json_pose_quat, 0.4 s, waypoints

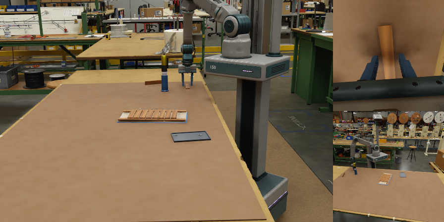R -73 -420 19, 0 0 -100, -65 76 0, 42. Base. Camera 1824 1027 547, -73 -62 -28, -65 76 -2
{"arm": {"position": [-0.073, -0.420, 0.019], "rotation": [0.000, 0.348, -0.937, 0.001], "gripper": 0.042}, "base": [0.000, 0.000, 0.000]}

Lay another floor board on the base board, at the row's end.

{"arm": {"position": [-0.073, -0.419, 0.015]}}
